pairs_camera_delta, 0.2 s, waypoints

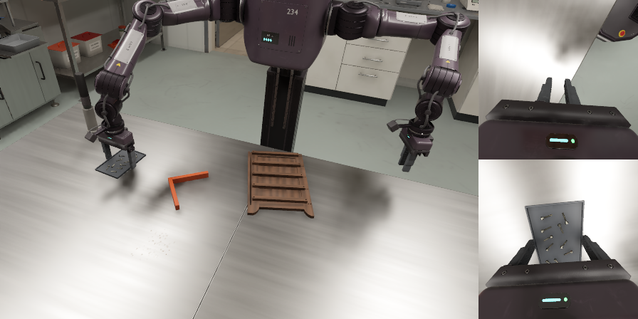R -408 2 1159, -4 79 61, -90 -30 32, 96. L 529 17 1079, -4 80 60, 3 -60 80, 24. Base. Camera 1490, 4 -80 -60

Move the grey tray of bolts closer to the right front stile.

R: position x=+0 y=-8 z=-6 rotation rx=-0.1 ry=+0.1 rz=+0.1 grip=-10 | L: position x=+0 y=+0 z=+0 rotation rx=+0.0 ry=+0.0 rz=+0.0 | base forward=+0 left=+0 turn_left=+0.0
